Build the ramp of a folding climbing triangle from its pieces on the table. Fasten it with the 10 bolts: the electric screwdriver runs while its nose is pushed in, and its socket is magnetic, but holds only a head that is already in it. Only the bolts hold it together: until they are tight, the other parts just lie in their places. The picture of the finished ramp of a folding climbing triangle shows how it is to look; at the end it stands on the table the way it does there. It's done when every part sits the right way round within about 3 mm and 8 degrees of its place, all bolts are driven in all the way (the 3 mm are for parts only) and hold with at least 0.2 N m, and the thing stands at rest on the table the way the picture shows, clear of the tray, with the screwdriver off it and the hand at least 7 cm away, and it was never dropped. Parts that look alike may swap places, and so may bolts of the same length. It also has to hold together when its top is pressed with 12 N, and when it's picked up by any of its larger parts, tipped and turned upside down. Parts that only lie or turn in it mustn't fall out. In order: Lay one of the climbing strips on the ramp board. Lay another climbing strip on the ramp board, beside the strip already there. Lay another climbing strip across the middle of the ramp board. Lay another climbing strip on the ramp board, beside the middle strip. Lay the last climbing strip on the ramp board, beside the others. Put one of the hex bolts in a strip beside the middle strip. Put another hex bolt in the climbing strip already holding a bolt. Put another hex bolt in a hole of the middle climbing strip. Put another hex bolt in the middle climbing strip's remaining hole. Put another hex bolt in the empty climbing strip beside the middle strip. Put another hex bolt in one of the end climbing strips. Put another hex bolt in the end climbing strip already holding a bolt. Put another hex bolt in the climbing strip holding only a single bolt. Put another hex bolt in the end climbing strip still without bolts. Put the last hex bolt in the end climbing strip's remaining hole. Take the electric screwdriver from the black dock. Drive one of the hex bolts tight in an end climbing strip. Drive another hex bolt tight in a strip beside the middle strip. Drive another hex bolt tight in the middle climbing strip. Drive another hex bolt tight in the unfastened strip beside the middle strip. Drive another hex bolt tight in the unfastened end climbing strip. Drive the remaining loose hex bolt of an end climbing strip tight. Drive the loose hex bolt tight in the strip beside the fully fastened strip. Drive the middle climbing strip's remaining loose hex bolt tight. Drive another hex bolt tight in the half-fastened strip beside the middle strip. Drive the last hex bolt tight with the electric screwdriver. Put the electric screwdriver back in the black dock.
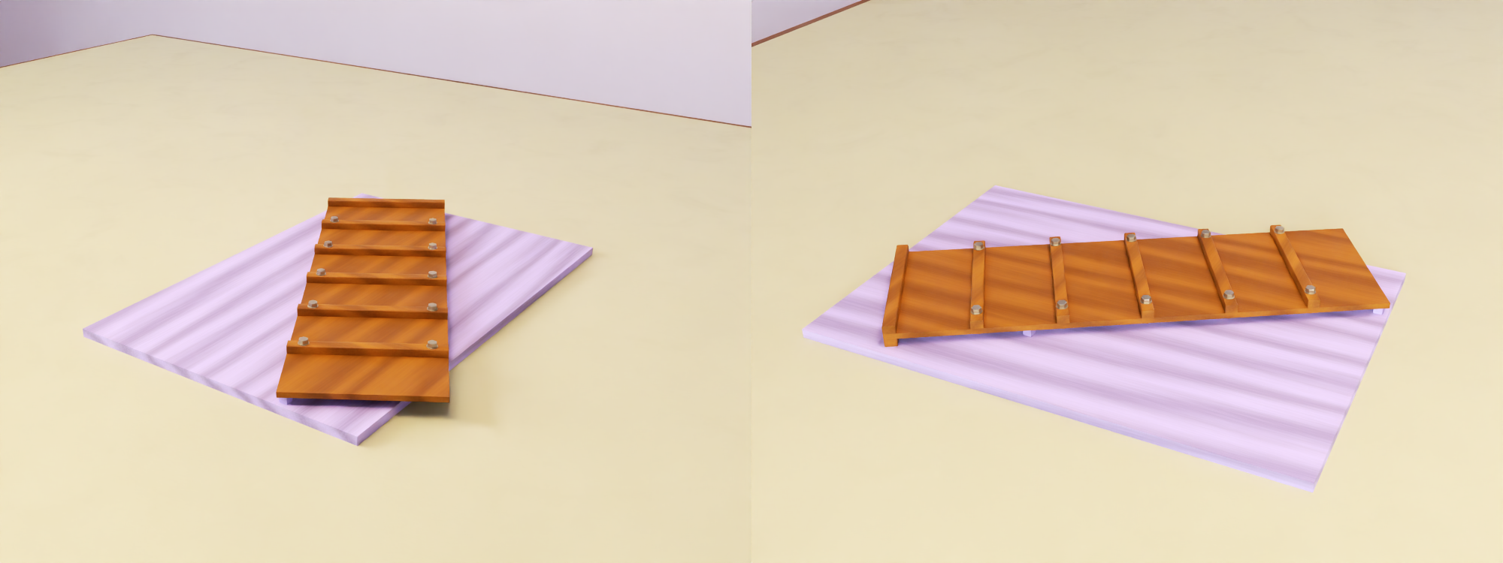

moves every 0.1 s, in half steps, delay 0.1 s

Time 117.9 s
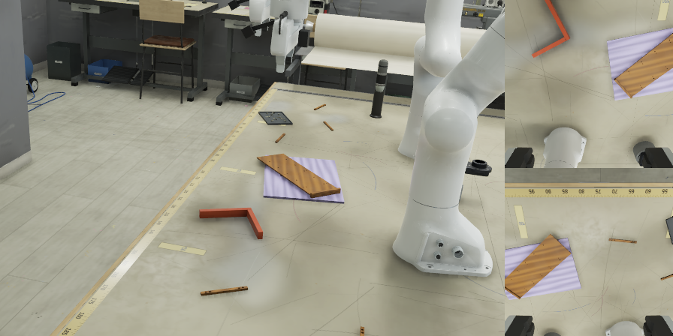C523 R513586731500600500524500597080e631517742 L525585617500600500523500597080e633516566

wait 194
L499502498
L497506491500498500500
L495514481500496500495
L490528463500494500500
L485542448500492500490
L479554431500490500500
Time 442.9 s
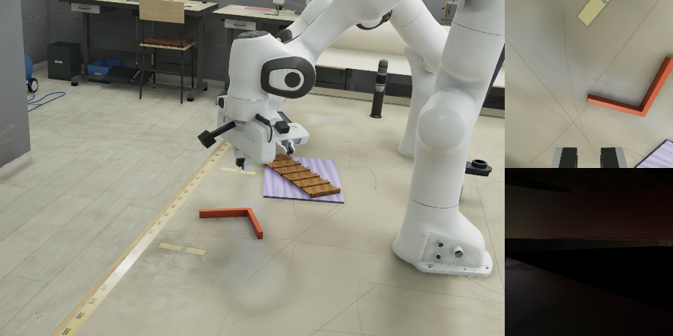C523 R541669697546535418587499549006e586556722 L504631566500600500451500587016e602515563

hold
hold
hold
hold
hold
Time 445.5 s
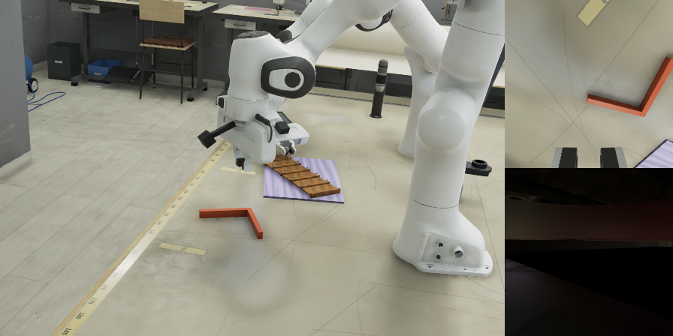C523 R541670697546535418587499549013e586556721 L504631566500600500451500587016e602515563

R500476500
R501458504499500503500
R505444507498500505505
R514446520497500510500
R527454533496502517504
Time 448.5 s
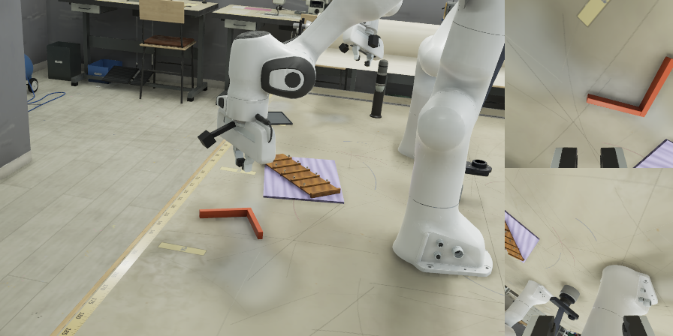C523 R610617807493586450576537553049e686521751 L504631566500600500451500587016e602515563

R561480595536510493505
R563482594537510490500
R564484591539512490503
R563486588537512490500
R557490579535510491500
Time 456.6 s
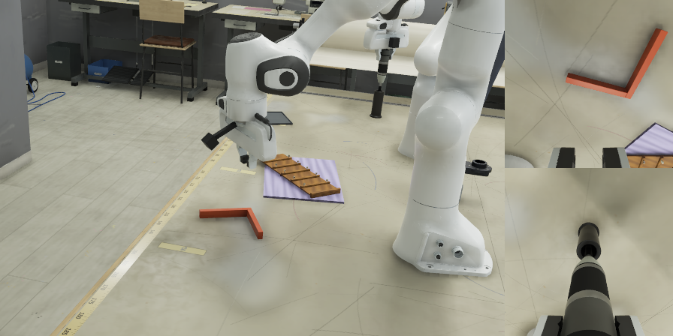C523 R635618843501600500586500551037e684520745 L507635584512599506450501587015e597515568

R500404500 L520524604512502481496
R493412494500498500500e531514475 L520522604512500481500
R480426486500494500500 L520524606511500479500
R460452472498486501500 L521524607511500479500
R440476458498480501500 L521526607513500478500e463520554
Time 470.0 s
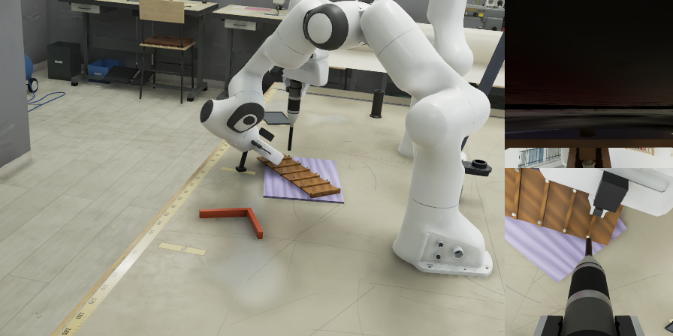C523 R540624698500600501428499569037e637516737 L528671693571557540451500587000e559558617

R502516499
R502514499
R500508500
R500504500
R500504500
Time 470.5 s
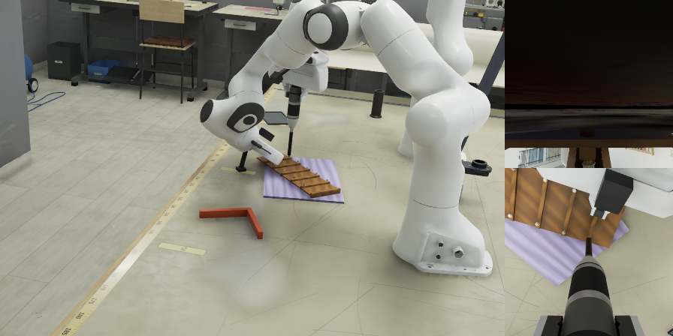C523 R540628698500600501428499569037e635516736 L528671693571557540451500587000e559558617

R500506500
R501508502
R501508502
R501510502
hold
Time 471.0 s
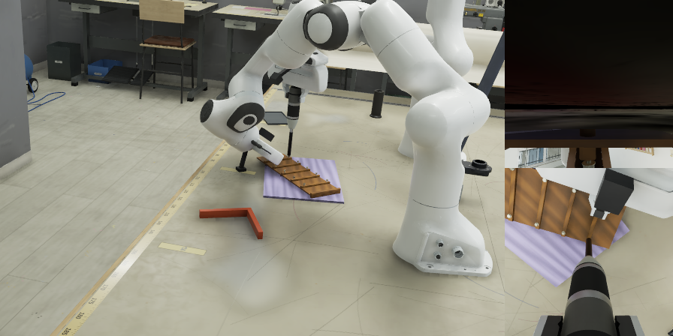C523 R540628698500600501428499569037e635516736 L528671693571557540451500587000e559558617

hold
hold
R501508502
R502508499
R500508500
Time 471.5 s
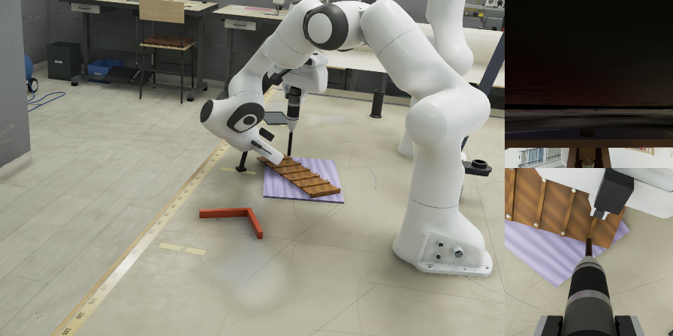C523 R540629698500600501428499569037e635516736 L528671693571557540451500587000e559558617

hold
hold
hold
R501508502
hold
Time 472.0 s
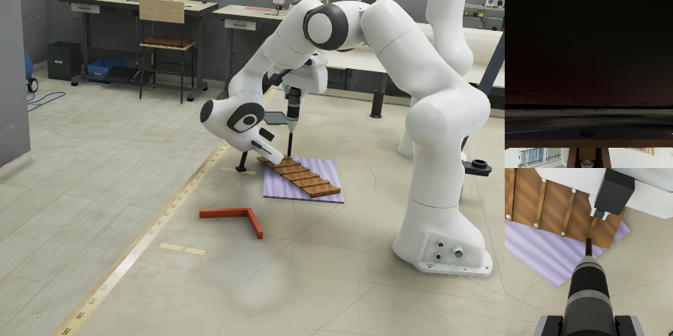C523 R540629698500600501428499569037e634516735 L528671693571557540451500587000e559558617

R500508500
R500508500
hold
hold
R501508502
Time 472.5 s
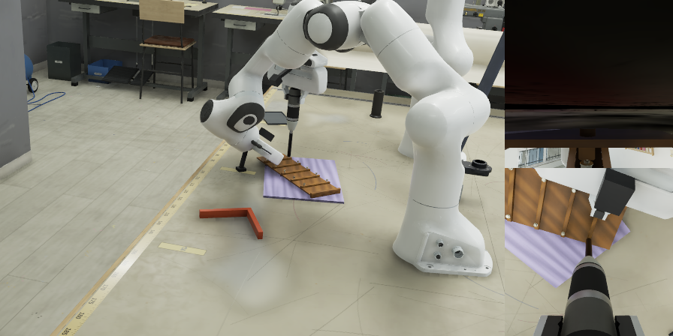C523 R540629698500600501428500569037e634517735 L528671693571557540451500587000e559558617

hold
hold
hold
hold
R502508499
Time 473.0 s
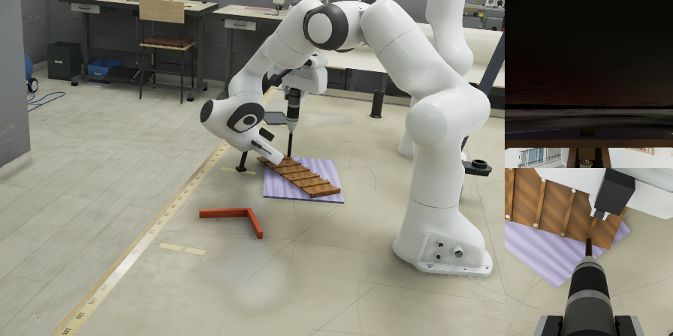C523 R540629698500600501428500569037e634517735 L528671693571557540451500587000e559558617

hold
hold
R501508502
hold
R501510502
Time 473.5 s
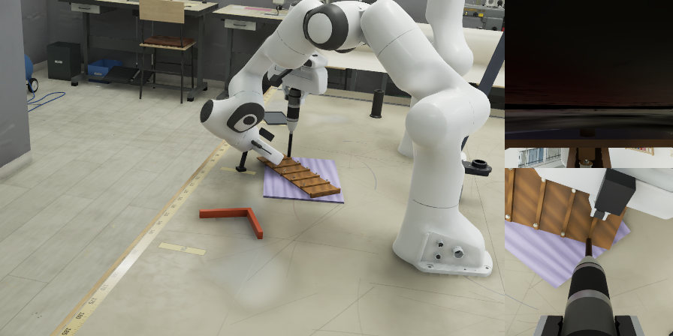C523 R540630698500600501428499569037e634517735 L528671693571557540451500587000e559558617

hold
R502510499
hold
hold
hold
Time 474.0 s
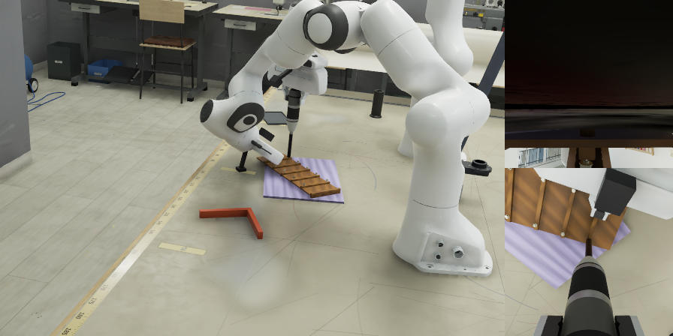C523 R540630698500600501428499569037e634517735 L528671693571557540451500587000e559558617

hold
hold
hold
hold
hold
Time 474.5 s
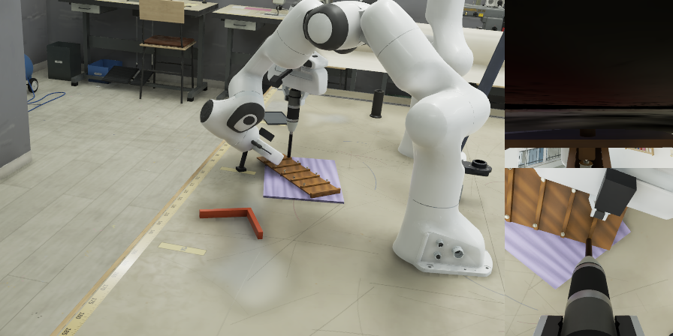C523 R540630698500600501428499569037e634517735 L528671693571557540451500587000e559558617

hold
hold
hold
hold
hold
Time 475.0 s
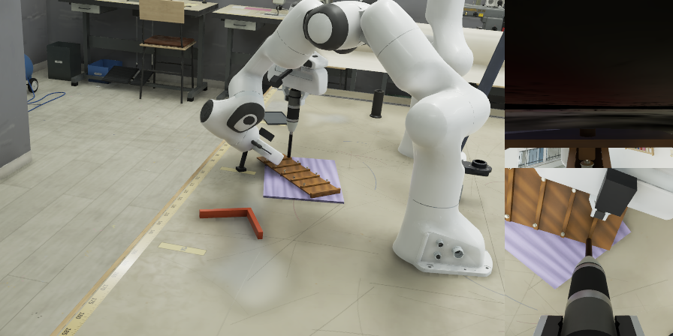C523 R540630698500600501427499568037e634517735 L528671693571557540451500587000e559558617

hold
hold
hold
hold
hold
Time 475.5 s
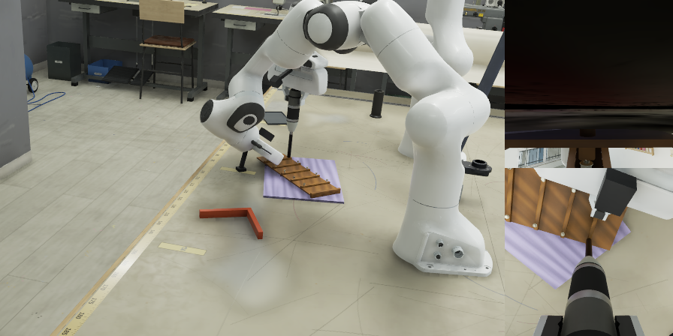C523 R540630698500600501428499569037e634517735 L528671693571557540451500587000e559558617

R501506502
R501502502
R501496502
R501490502
R501486502
R500476500 L499498496
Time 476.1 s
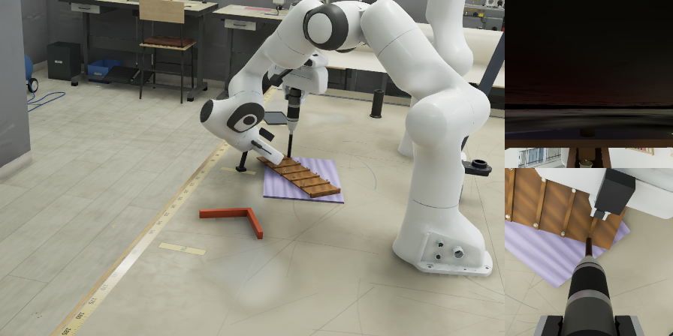C523 R540629698500600500428499569037e635516736 L528671693571557540451500587000e559558617

R501474497 L498492494
R505480490 L498484490
R512488481 L506482481
R521490464 L516490462
R526492456 L525498452
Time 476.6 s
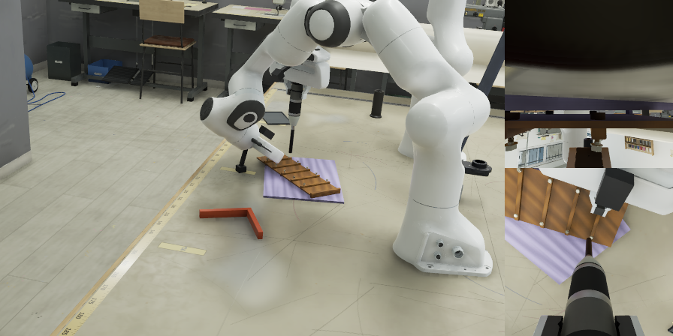C523 R542625695500600501428499569037e638516736 L529668689571557540451500587000e560554614

R523492459 L527502453
R517494472 L522504468
R508496486 L514510486500502500500
L510514498
L505510502
